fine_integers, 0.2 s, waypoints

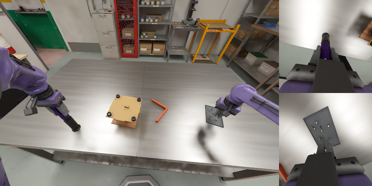R 453 -497 54, 10 -7 -99, -60 -80 0, 9. L 432 364 167, 0 0 -100, -7 -100 0, 34. Base. Head -3 45. Camera 131 -5 585, 71 -3 -71, -5 -100 0
45289,-49743,5360,29438,-9843,1750,920,43193,36361,16687,31395,-1028,-55,3361,0,0,0,-462,7865

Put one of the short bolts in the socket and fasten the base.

45389,-51575,4048,29244,-10210,1878,960,43206,36444,16681,31396,-1029,-54,2361,-1,3,4,-488,7865
